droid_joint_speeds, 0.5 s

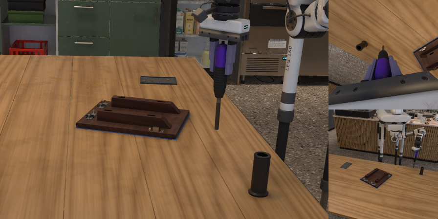R joints -76 109 81 107 69 93 126, 676 155 281, 0 0 -100, 37 -93 0, 31. Torso joints 632. Base. Camera 1482 1165 591, -51 -80 -31, -85 53 5

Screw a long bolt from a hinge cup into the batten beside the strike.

[0.45, 0.00, 0.06, 0.01, 0.03, -0.06, -0.04, 1.00, 0.001, 0.000, 0.000, 0.000]
